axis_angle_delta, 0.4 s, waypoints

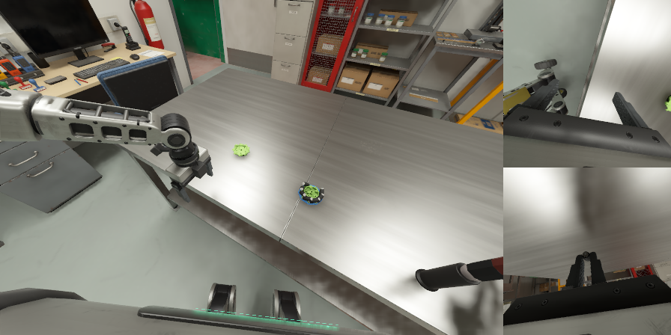R 222 -614 58, 61 -33 -72, 47 88 0, 13. L 398 199 70, 0 0 -100, 91 -41 0, 100. Base. Head 5 50. Camera 116 7 510, 64 6 -77, 9 -100 0

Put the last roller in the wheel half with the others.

right position: 10.3 8.1 7.7; rotation: 0.33 0.39 -0.86 26.3; gripper: 0.8
left position: 0.0 0.0 0.0; rotation: -0.14 0.28 0.95 0.1
base: 0.0 0.0 0.0
